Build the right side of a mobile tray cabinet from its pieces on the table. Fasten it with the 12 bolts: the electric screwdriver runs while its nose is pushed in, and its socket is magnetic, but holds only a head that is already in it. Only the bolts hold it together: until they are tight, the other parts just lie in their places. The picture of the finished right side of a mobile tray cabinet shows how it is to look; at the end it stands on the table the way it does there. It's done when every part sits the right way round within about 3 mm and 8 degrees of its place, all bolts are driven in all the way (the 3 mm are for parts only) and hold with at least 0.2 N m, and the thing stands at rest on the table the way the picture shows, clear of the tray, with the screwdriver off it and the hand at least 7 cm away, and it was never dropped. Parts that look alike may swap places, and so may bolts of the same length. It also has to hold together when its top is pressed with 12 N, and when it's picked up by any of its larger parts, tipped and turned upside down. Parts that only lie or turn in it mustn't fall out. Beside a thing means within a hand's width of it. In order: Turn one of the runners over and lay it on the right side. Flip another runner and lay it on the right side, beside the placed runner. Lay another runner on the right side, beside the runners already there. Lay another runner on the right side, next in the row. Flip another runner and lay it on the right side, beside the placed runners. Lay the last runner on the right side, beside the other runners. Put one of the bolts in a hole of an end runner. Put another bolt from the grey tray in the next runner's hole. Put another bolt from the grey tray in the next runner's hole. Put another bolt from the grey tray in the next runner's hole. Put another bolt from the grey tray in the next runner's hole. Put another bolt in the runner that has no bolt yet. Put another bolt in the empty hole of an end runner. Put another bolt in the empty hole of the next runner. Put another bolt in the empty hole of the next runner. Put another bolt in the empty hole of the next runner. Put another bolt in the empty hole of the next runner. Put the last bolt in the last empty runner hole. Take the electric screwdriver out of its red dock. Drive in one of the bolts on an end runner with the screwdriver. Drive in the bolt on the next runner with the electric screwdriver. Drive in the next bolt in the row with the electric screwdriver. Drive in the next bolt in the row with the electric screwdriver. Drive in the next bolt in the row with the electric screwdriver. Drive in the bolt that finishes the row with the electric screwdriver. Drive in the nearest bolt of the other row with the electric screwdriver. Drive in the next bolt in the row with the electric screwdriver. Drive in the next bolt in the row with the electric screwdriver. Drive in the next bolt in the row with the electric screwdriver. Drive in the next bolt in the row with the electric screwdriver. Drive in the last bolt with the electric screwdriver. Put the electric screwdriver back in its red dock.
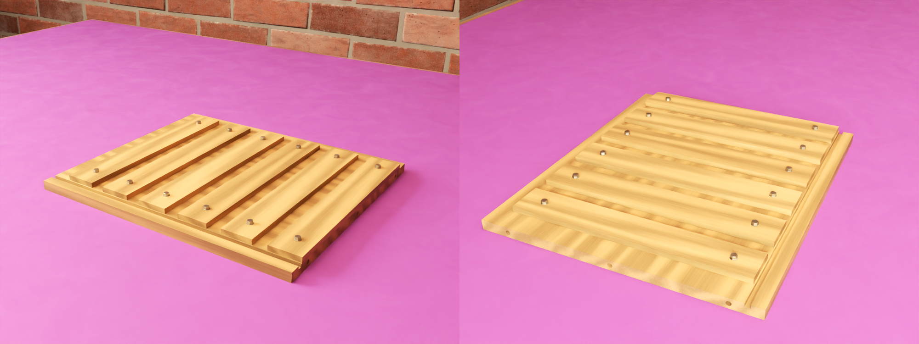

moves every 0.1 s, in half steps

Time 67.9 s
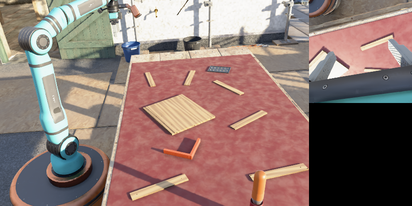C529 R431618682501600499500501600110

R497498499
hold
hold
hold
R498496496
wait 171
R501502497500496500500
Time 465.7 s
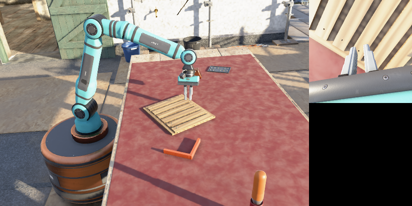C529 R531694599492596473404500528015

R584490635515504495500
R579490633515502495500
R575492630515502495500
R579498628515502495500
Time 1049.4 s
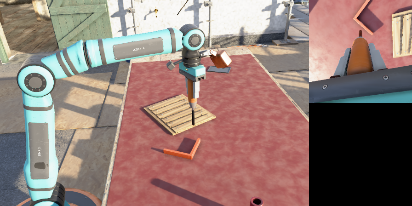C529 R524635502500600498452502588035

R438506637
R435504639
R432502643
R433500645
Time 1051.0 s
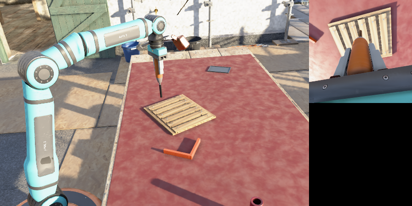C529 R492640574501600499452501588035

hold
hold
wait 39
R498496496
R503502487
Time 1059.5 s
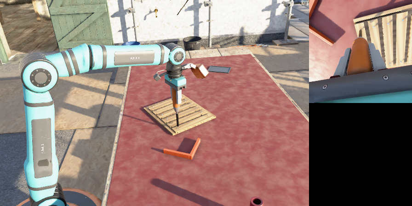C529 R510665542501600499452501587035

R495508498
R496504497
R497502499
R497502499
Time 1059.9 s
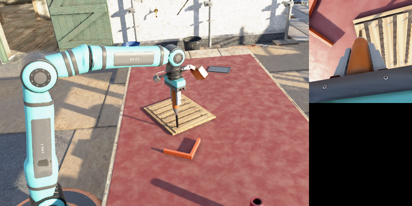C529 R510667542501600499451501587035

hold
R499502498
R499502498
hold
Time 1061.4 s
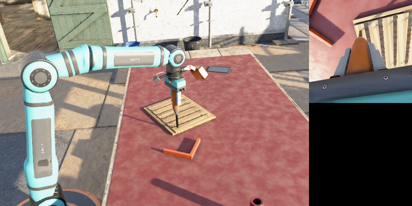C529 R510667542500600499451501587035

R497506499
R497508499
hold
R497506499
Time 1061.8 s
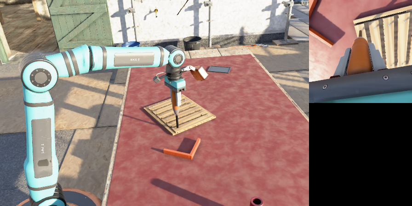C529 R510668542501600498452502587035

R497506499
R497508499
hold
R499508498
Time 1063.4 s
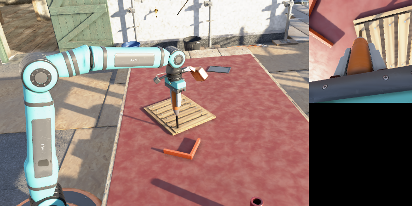C529 R510669542501600498451502587035

R497508499
hold
R497508499
hold
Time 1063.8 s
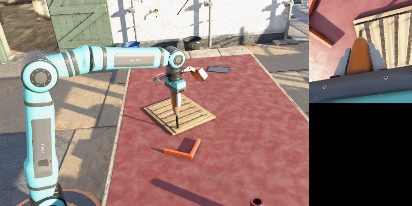C529 R510669542501600498452502587035

R497508499
hold
R497510499
hold
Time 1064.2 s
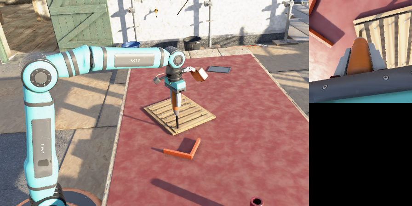C529 R510669542501600498452502587035

hold
hold
hold
hold
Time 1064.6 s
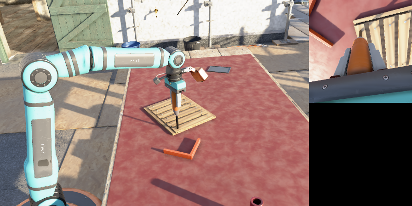C529 R510669542501600498452502587035

hold
hold
hold
R497508499
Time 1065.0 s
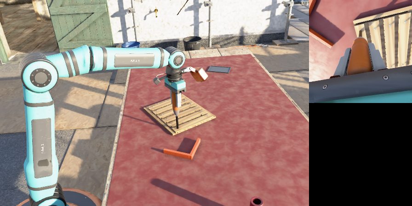C529 R510669542501600498452502587035

hold
R497508499
hold
hold
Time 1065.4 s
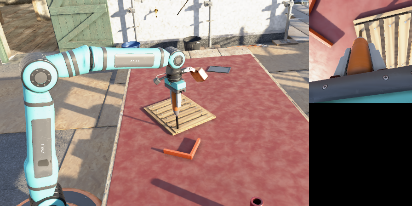C529 R510669542501600498451502587035

hold
hold
hold
hold
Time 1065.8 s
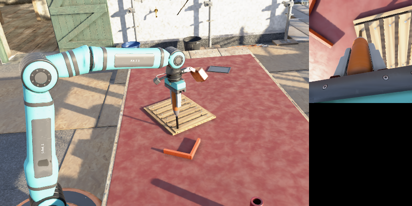C529 R510669542501600498451502587035

hold
hold
hold
hold
hold
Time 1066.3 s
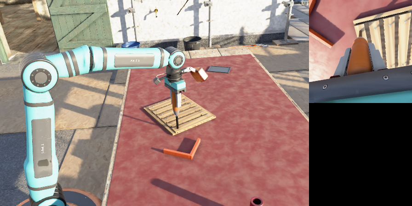C529 R510669542501600498451502587035

hold
hold
hold
hold
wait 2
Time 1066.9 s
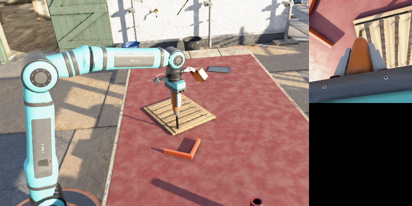C529 R510669542501600498451502587035

R498508501
R495508507495500498500
R489506514488500495500
R483506529478500486500
R477504538470500484500
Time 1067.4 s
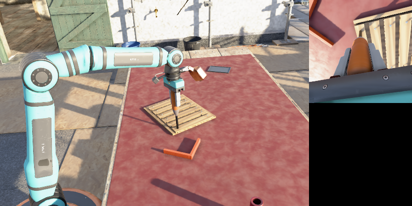C529 R509670544504600492452509587035

R473504545463500480500
R472504547463500478500
R475498544469500482500
R478490537478500486500
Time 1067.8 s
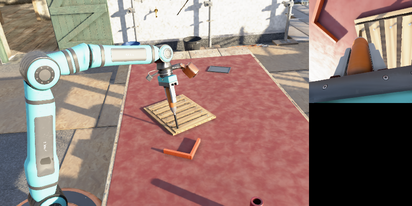C529 R505670551515594471454533583035

R485478528493498495500
R490466516505500502500
R498462505520500508500
R506462499530500516500
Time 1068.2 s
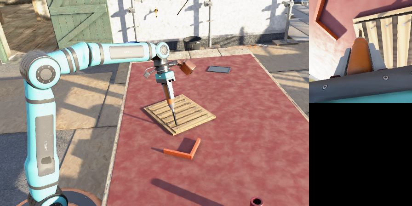C529 R504667555516594471454534582035

R510470497539500521500
R512480496542500522500
R510492497536500518500
R509496496529500513500
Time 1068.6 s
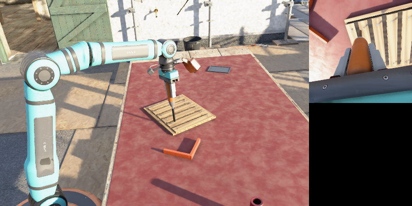C529 R505664555505599491452511587035

R505496497518500509500
hold
hold
R497496499503500501500
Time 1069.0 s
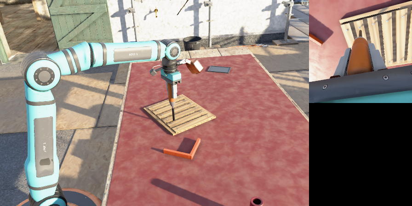C529 R506664555501600498451502587035

hold
hold
R498494496
hold
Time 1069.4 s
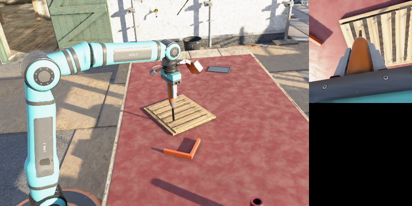C529 R506664555501600499451501587035

hold
hold
hold
hold
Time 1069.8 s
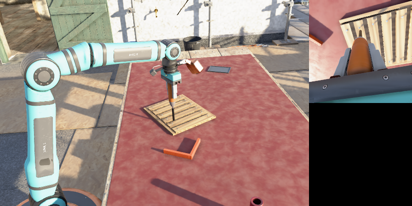C529 R506664555501600499451501587035

hold
hold
hold
hold
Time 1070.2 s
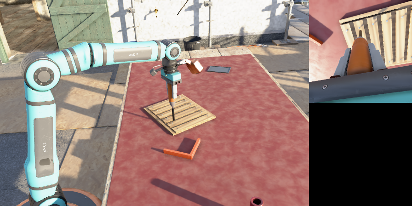C529 R506664555501600499451501587035

hold
hold
hold
hold
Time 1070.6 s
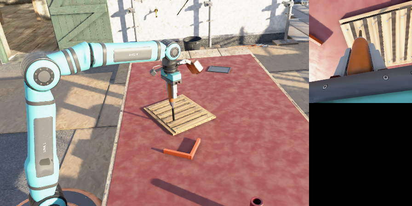C529 R506664555501600499451501587035

hold
hold
hold
hold
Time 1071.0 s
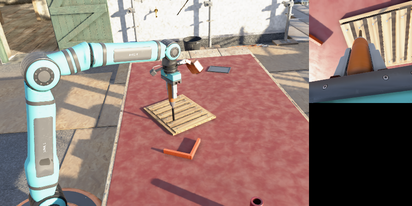C529 R506664555501600499451501587035

hold
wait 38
R496496497
R492498493
R488502488
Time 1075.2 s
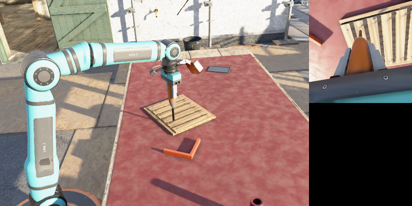C529 R506664554501600499451501587035

R488504488
R488506490
R492506493
R494506496
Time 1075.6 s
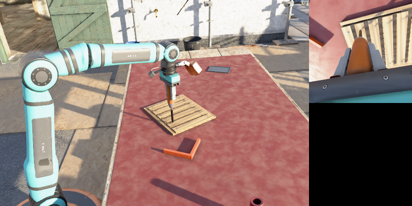C529 R504666553501600499451501587035

R496504497
hold
R498500496
hold
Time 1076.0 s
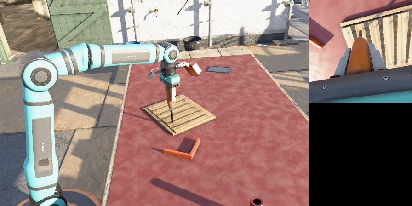C529 R504667553501600499451501587035

hold
hold
hold
hold
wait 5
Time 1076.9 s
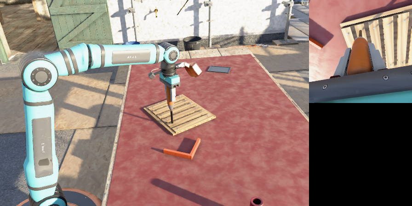C529 R504667553500600499451501587035

R499500498
R499502498
R499506498
R499508498
hold
R499506498
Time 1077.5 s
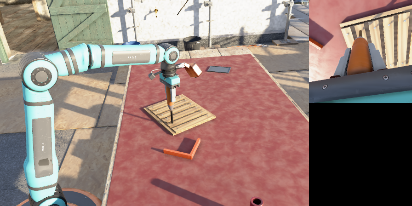C529 R504668553500600499451501587035

R499506498
hold
R499506498
R499508498
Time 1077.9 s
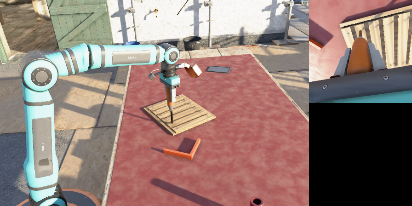C529 R504668553500600499451501587035

hold
hold
hold
hold
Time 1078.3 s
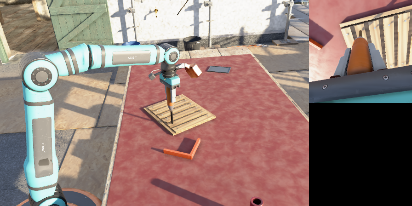C529 R504668553500600499451501587035

hold
hold
hold
hold
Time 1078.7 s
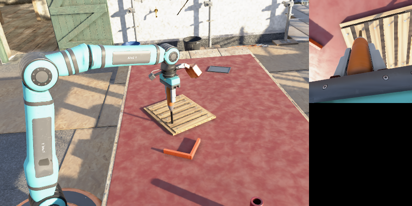C529 R504669553500600499451501587035

hold
hold
hold
hold
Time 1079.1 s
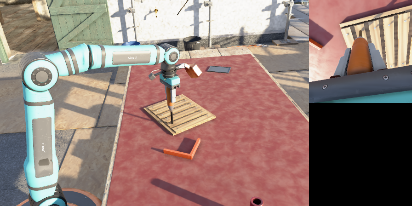C529 R504669553500600499451501587035

R499506498
hold
hold
R499508498
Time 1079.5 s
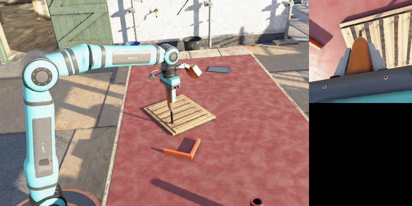C529 R504669553500600499451501587035

hold
hold
hold
R499508498
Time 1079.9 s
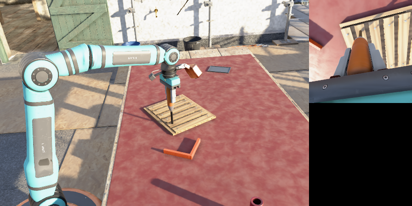C529 R504669553500600499451501587035

hold
hold
hold
R499508498
